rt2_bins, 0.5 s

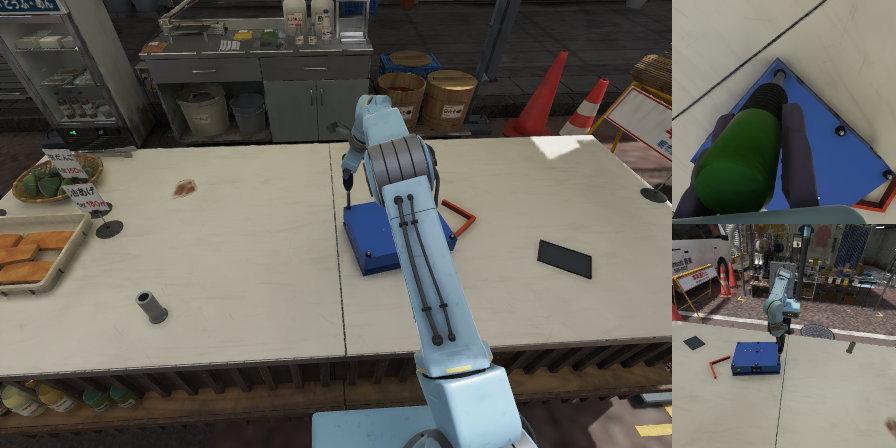R 786 95 250, 21 25 -94, 91 -40 9, 30. Base. Camera 20 180 806, 69 -4 -72, -6 -100 0

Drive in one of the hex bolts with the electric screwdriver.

0 128 128 128 128 128 128 255 128 128 128
